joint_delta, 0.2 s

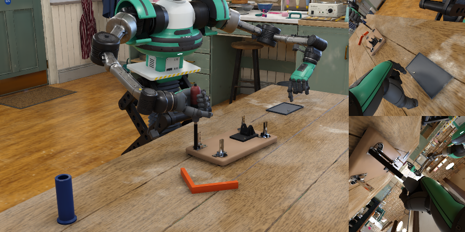R joints 79 57 -90 53 -3 78 -22, 617 -305 163, 78 62 -8, -63 77 -14, 0, tips 35 63 103, 20 37 70, 5 35 70, -9 31 65, -22 29 64. L joints 54 57 -44 86 93 -88 -77, 489 305 70, 2 18 -98, 11 98 18, 51, tips 15 -2 125, 15 -92 125, 6 -43 74, -10 -40 66, -22 -39 60. Torso joints 223. Base. Camera 1612 -1290 594, -73 60 -31, 64 77 -1

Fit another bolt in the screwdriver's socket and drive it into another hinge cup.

R493498501495503502492500t499502499i502507486m501507487r498511489l499510485 L501499500499499499501501t500500500i500500500m500500500r500500500l500500500 B500500500
